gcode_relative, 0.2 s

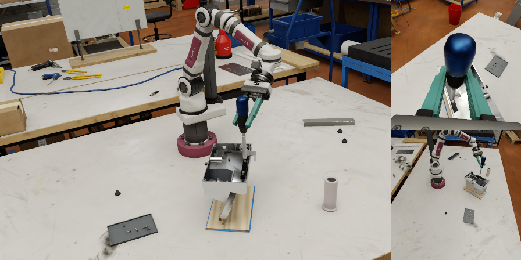R 460 -11 315, 47 -70 -54, -83 -56 0, 30. Camera 1382 -471 818, -85 29 -45, 37 92 -10

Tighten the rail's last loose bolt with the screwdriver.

G91 G1 X16.6 Y-9.6 Z17.6 A-0.1 B-0.1 C0.0 S0.0
